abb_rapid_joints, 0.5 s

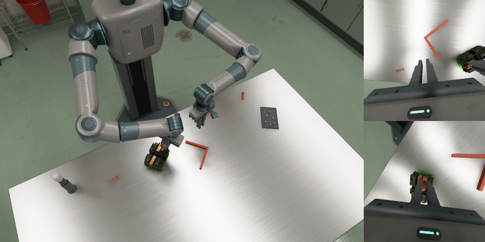R joints 78 22 -96 95 -94 92 -52, 540 -93 102, -21 -14 -97, 78 57 -25, 14. L joints 72 31 -81 111 -105 95 92, 546 116 151, 0 0 -100, 25 -97 0, 13. Torso joints 752. Base. Camera 1089 -296 1293, -46 25 -85, 48 88 0
T_ROB_R: MoveAbsJ [77.5,21.8,-95.5,94.9,-93.6,91.8,-52.2], vmax, fine, tool0;
T_ROB_R: g_MoveTo 14.4;
T_ROB_L: MoveAbsJ [71.9,31.4,-81.0,110.5,-105.1,94.8,91.6], vmax, fine, tool0;
T_ROB_L: g_MoveTo 12.6;
Set_torso [751.5];
Set_base [0.0,0.0,0.0];

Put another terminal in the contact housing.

T_ROB_R: MoveAbsJ [77.1,21.2,-96.4,94.4,-94.6,91.8,-53.6], vmax, fine, tool0;
T_ROB_R: g_MoveTo 9.6;
Set_base [0.0,0.1,0.0];
